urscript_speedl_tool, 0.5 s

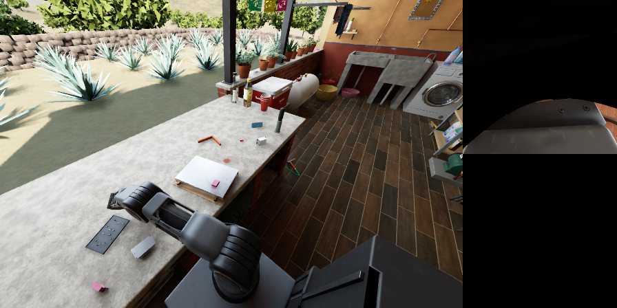R -342 694 412, 92 35 18, -19 0 98, 32. Base. Head -50 42. Camera 733, 0 67 74, 100 0 0

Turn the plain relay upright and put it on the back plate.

speedl(in_tool([0.000, 0.000, 0.000, 0.00, 0.00, 0.00]), a=5)
rq_move(255)
set_base([0.000, 0.000, 0.000])
set_head([0.00, 0.00])
